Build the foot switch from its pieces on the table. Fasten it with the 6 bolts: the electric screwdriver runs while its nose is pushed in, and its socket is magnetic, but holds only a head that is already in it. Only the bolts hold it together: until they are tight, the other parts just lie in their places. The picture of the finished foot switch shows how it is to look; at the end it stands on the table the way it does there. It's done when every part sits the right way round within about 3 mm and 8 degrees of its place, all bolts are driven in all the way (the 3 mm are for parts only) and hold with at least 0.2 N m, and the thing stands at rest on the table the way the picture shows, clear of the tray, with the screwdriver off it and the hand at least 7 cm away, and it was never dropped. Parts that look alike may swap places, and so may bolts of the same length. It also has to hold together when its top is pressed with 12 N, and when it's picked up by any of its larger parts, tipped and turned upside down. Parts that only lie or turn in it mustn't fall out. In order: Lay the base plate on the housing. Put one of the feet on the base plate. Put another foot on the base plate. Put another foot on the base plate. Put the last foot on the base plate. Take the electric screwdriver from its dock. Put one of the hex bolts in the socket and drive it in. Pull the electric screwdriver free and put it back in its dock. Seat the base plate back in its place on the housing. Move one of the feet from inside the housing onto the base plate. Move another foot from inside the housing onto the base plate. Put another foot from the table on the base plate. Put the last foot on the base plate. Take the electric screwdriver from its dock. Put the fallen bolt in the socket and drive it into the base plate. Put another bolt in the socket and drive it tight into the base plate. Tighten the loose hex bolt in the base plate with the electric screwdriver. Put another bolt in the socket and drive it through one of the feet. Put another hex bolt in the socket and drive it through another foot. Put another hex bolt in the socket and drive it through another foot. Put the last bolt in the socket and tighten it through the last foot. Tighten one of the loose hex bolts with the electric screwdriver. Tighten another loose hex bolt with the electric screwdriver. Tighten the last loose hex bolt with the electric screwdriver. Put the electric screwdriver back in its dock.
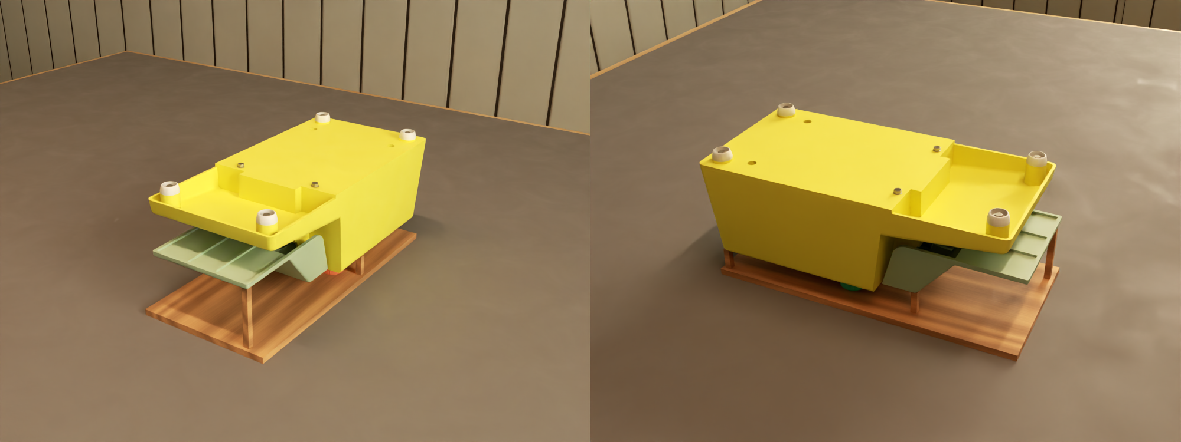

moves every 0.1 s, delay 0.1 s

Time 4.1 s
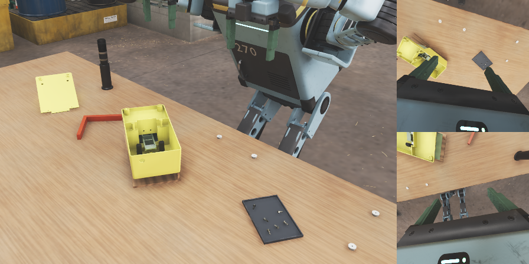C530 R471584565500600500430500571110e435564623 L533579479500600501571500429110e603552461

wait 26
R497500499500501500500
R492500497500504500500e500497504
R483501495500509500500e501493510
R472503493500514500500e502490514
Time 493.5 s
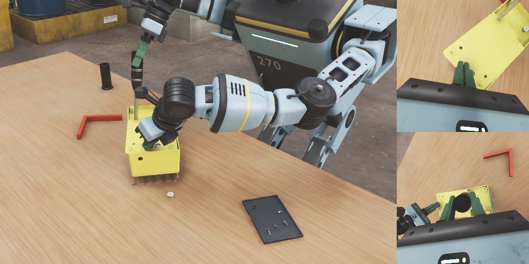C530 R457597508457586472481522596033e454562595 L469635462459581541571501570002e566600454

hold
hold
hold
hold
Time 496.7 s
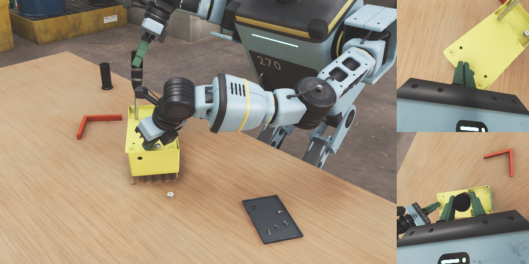C530 R457597509457585471481523595033e453562596 L469635462459581541571501570002e566600454

hold
hold
hold
R498505507497501497500 L502523498
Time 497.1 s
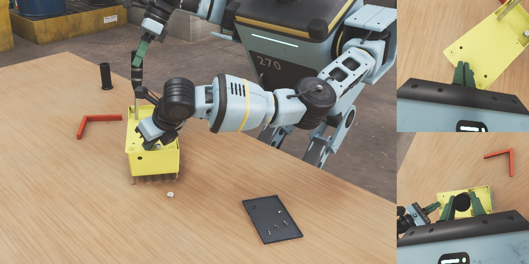C530 R457597509457586470481523595033e453562596 L469635462459581541572501570002e566600454

R499505508496501497500
R499506509 L502524497
R498506509496500497500
R497506509496500496500 L502524497
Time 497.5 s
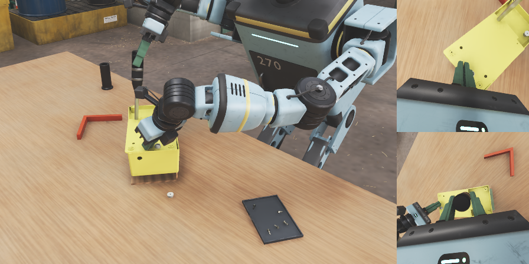C530 R458597509457585469481525595033e453563597 L468635462458581542572501570002e566600454

hold
hold
hold
hold
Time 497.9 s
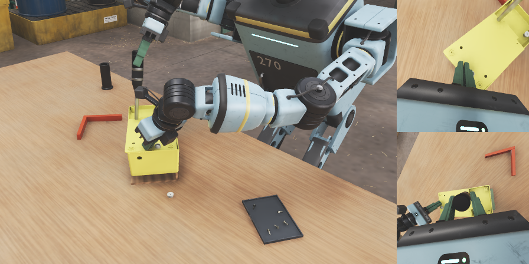C530 R458597510458585468480526594034e453563599 L468635462458581542572501570002e566601454

hold
hold
hold
hold
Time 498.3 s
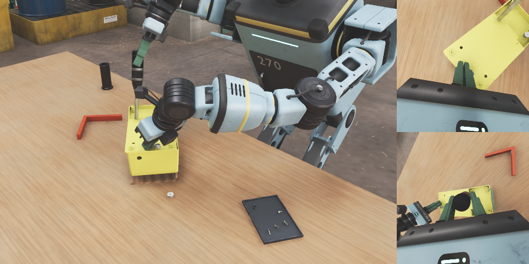C530 R458597510458584467480527594034e453563599 L468635462458581542572501570002e566600454

hold
hold
hold
hold
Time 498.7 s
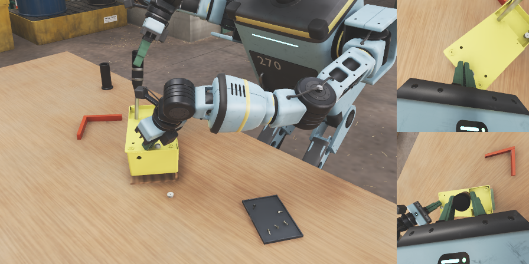C530 R458597510457584468480526594034e453563599 L468635462458581542572501570002e566601454

hold
hold
hold
hold
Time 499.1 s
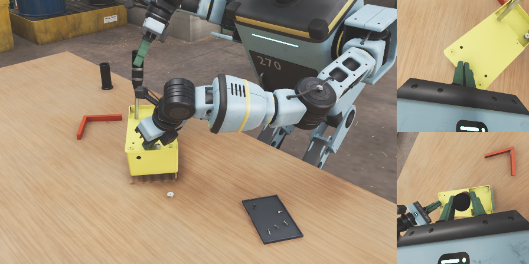C530 R458597510457584468480526595034e453563599 L468635462458581542572501570002e566601454

hold
hold
hold
hold
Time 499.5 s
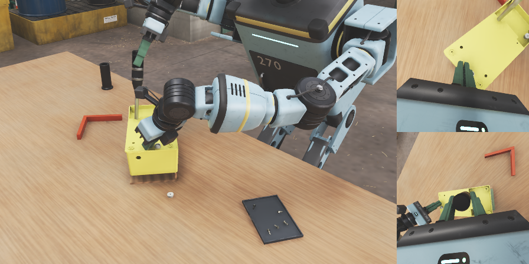C530 R458597510458585468480526594034e453563599 L468635462458581542572501570002e566601454

hold
hold
hold
hold
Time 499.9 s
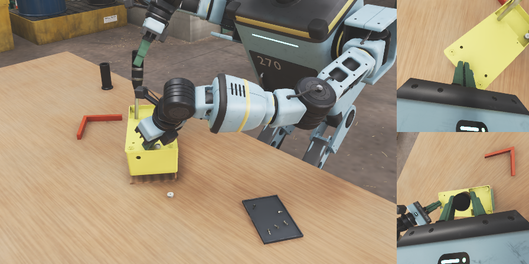C530 R458598510457584468480526594034e453563599 L468635462458581542572501570002e566601454

hold
hold
hold
hold
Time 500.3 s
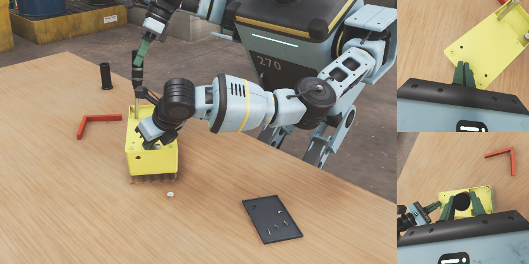C530 R458597510457584468480526595034e453563599 L468635462458581542572501570002e566601454

hold
hold
hold
hold
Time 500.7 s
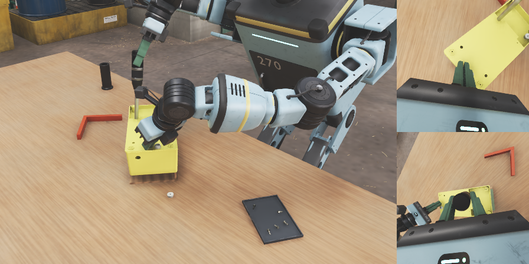C530 R458597510457584468480526595034e453563599 L468635462458581542572501570002e566601454

hold
hold
hold
hold
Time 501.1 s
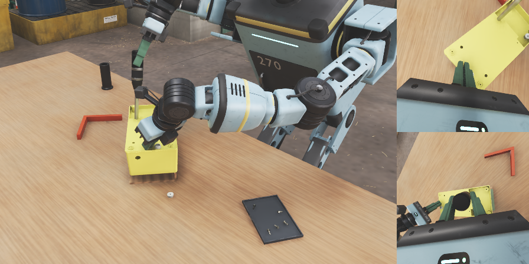C530 R458597510457585468481526595034e453563599 L468635462459581542572501570002e566601454

hold
hold
hold
hold
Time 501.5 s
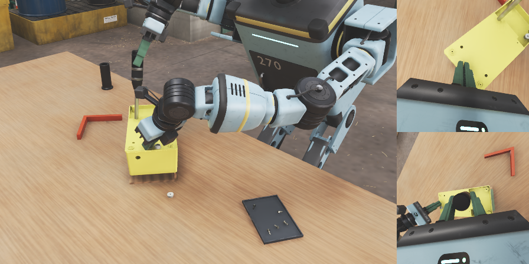C530 R458597510457584468480526595034e453563599 L468635462458581542572501570002e566601454

hold
hold
hold
hold
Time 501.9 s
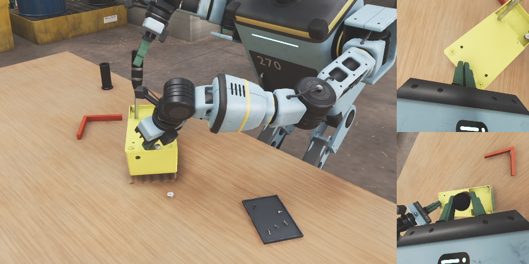C530 R458597510457585468480526595034e453563599 L468635462458581542572501570002e566600454

hold
hold
hold
hold
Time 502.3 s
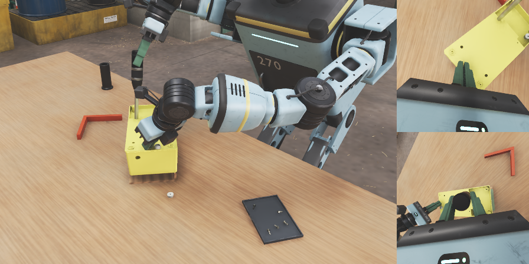C530 R458597510457585468480526595034e453563599 L468635462458581542572501570002e566600454

hold
hold
hold
hold
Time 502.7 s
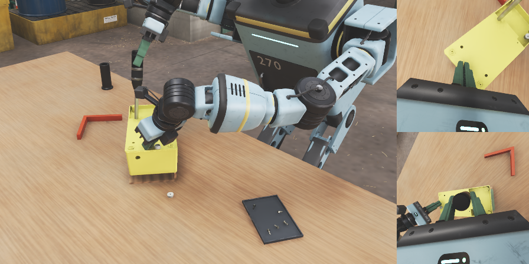C530 R458597510457585468480526595034e453563599 L468635462458581542572501570002e566601454

hold
hold
hold
hold
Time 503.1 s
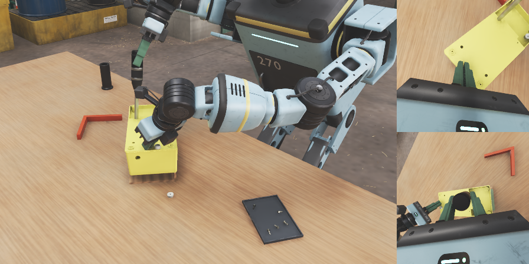C530 R458598510458585468480526595034e453563599 L468635462458581542572501570002e566601454

hold
hold
hold
hold
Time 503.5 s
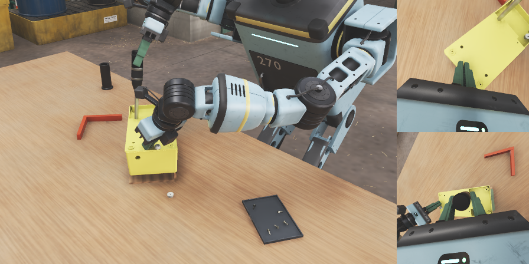C530 R458598510457585468480526595034e453563599 L468635462458581542572501570002e566601454

hold
hold
hold
hold
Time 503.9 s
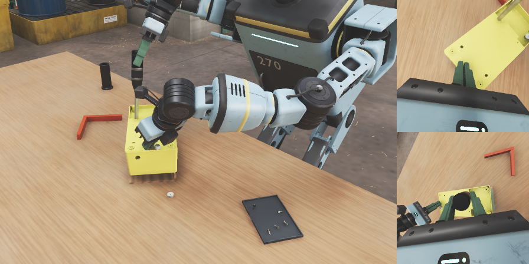C530 R458598510457585468480526595034e453563599 L468635462458581542572501570002e566601454

hold
hold
hold
hold
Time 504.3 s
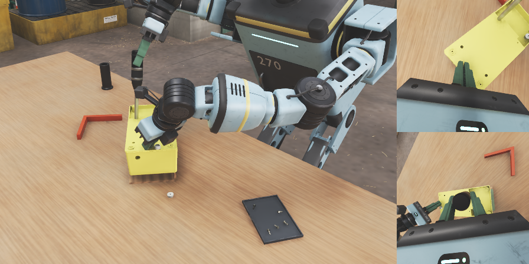C530 R458598510457585468480526595034e453563599 L468635462458581542572501570002e566600454

hold
hold
hold
hold
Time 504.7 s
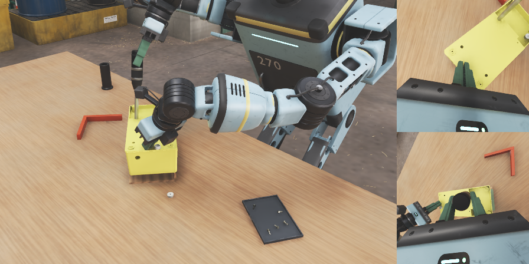C530 R458598510458585468480526595034e453563599 L468635462458581542572501570002e566600454

hold
hold
hold
R497505505
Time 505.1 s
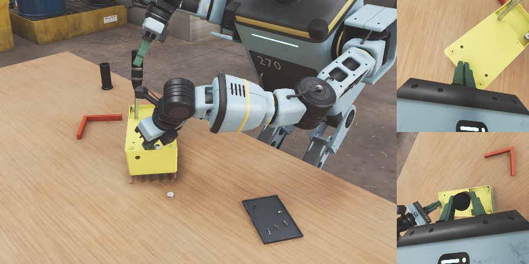C530 R458598510457585468480526595034e453563599 L468635462458581542572501570002e566600454

R497505504498501497500e499500508
R497504504
R497504503499500497500
R497504503
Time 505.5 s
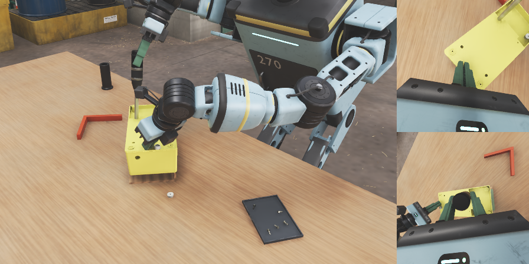C530 R458597510457585469481525595034e453562598 L468635462458581542572501570002e566600454

R497504503
hold
R498504503498501497500
hold
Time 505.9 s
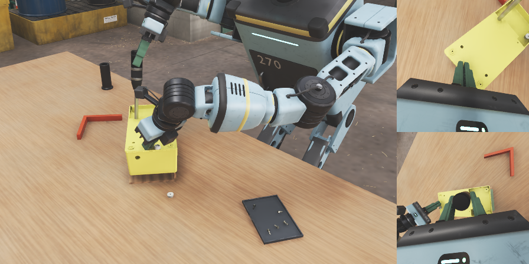C530 R458597510458585469481525595034e453562598 L468635462459581542572501570002e566600454

hold
hold
hold
hold
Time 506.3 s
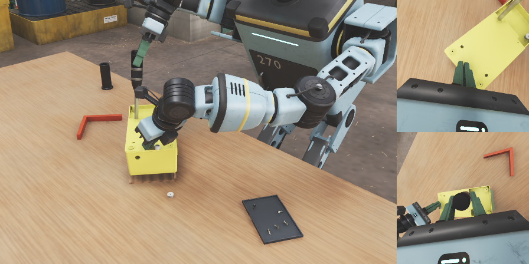C530 R458597510457585470481524595034e453562597 L468635462459581542572501570002e566600454

hold
hold
hold
hold
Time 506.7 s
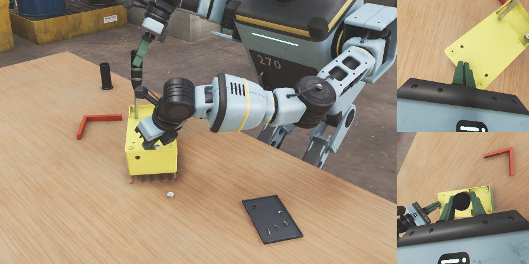C530 R458597510457585470481524595034e453562597 L468635462459581542572501570002e566600454

hold
hold
hold
hold
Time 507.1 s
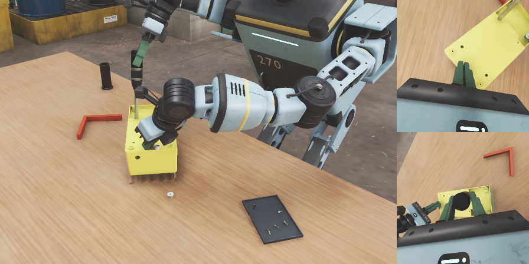C530 R458597510457585470481524595034e453562597 L468635462459581542572501570002e566600454

hold
hold
hold
hold
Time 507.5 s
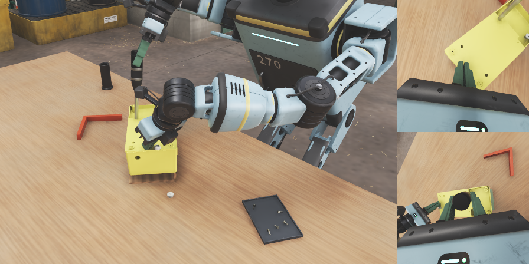C530 R458597510457585470481524595034e453562597 L468635462459581542572501570002e566600454

hold
hold
hold
hold
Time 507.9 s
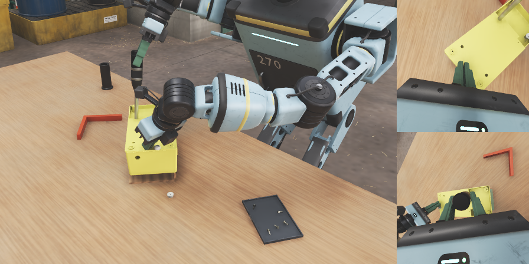C530 R458597510457585470481524595034e453562597 L468635462458581541572501570002e566600454

hold
hold
hold
hold
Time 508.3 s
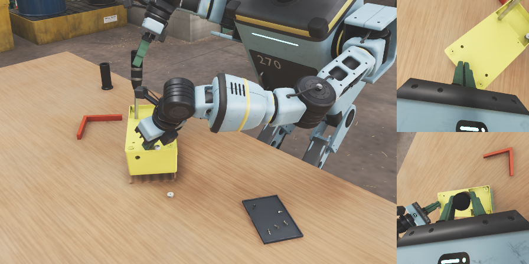C530 R458597510458585470481524595034e453562597 L468635462459581541572501570002e566600454

hold
hold
hold
hold
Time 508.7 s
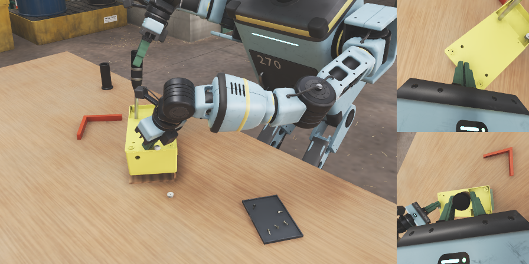C530 R458597510457585470481524595034e453562597 L468635462458581541572501570002e566600454

hold
hold
hold
R498503502498500497500
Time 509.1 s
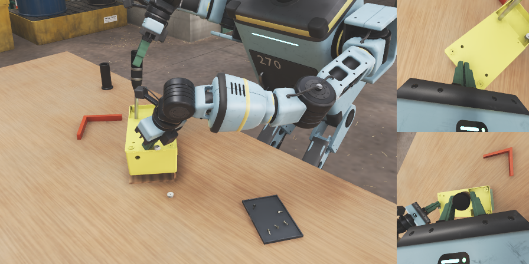C530 R458597510457585470481524595034e453562597 L468635462458581541572501570002e566600454

R498503501
R498503500
R498502500498501498500
R498502499498500497500
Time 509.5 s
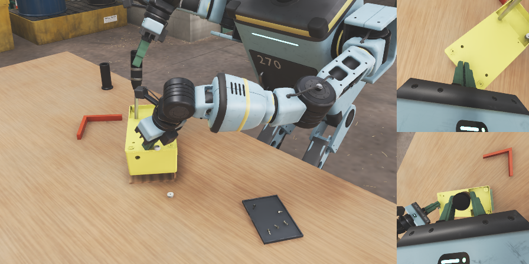C530 R457597509458586471481523596034e454562597 L468635462458581541572501570002e566600454

R498502499498500497500
hold
hold
R500502500
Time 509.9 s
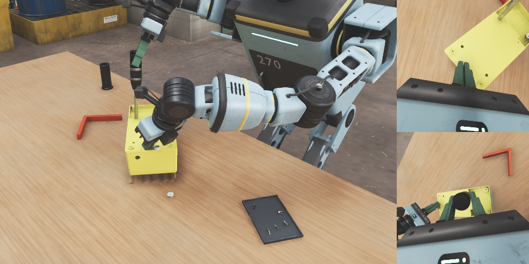C530 R457597509458586472482522596034e454561596 L468635462459581541572501570002e566600454

hold
hold
hold
hold
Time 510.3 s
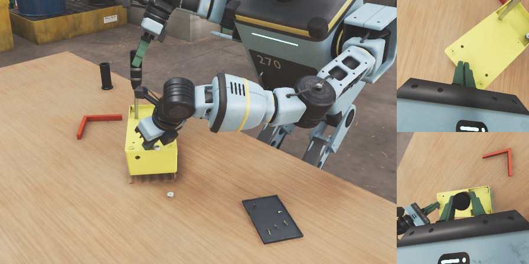C530 R457597509458586472482522596033e454561596 L468635462459581541572501570002e566600454

R499502500497500498500
hold
hold
hold
